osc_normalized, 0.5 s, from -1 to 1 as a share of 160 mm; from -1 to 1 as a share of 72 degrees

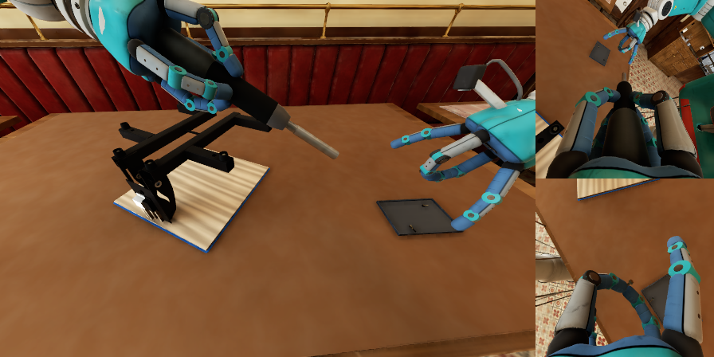R 414 -179 928, 0 55 -84, 41 -76 -50, 0, tips 0 -5 111, 76 0 122, 0 6 111, -76 0 122. L 365 108 1058, 1 -89 -46, 0 -46 89, 22, tips 0 17 122, 18 0 123, 0 -18 122, -18 0 123. Base. Head 12 42. Camera 158 17 1115, 73 16 -67, 21 -98 0

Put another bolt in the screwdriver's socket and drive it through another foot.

[-0.156, 0.260, 0.143, 0.110, -0.400, 0.510, 1.00, 0.000, 0.000, 0.000, 0.000, 0.000, 0.000, 0.000, 0.000, 0.000, 0.000, 0.000, 0.000, 0.000, 0.000, 0.000, 0.000, 0.000, 0.000, 0.88, 0.000, 0.000, 0.000, 0.000, 0.000, 0.000, 0.000, 0.000, 0.000, 0.000, 0.000, 0.000, 0.000, 0.000, 0.000, 0.000, 0.000]
